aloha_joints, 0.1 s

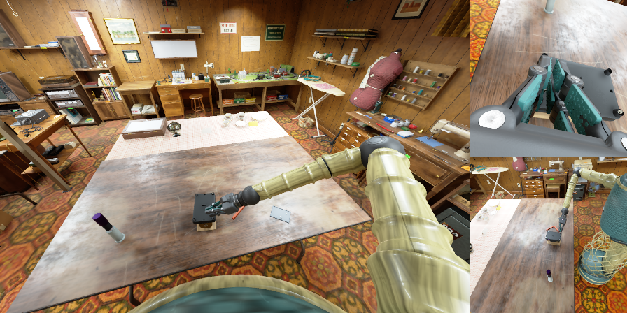R joints 92 36 53 118 1 -2 -110, 573 91 938, 2 85 -53, 100 -2 0, 6. Torso joints 786. Camera 136 -6 1645, 77 -5 -63, -6 -100 0
[1.607, 0.624, 0.918, 2.057, 0.026, -0.031, -1.919, 0.05, 0.786]

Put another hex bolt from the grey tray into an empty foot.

[1.539, 0.665, 0.978, 2.050, 0.001, -0.058, -1.945, 0.00, 0.785]
